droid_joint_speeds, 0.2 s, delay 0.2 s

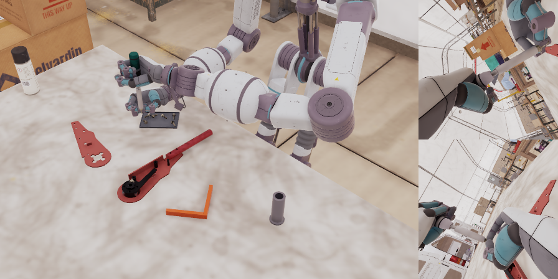R joints -5 15 -3 112 -22 2 133, 593 -201 946, 68 72 15, 73 -68 -5, 0, tips 25 50 133, 28 68 135, 9 56 79. L joints 75 28 -88 108 -49 -16 27, 662 -230 1117, 88 -48 0, 48 87 -10, 0, tips 47 -77 128, 30 -50 81, 7 -50 80. Torso joints 546. Base. Camera 1337 900 1970, -52 -54 -66, -70 71 -3

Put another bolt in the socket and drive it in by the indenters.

[0.00, 0.00, 0.00, 0.00, 0.00, 0.00, 0.00, 1.00, 0.000, 0.000, 0.000, 0.000, 0.000, 0.000, 0.000, 0.000, 0.000, -0.03, 0.00, 0.02, -0.01, -0.02, 0.02, 0.00, 1.00, 0.000, 0.000, 0.000, 0.000, 0.000, 0.000, 0.000, 0.000, 0.000, 0.000, 0.000, 0.000, 0.00]
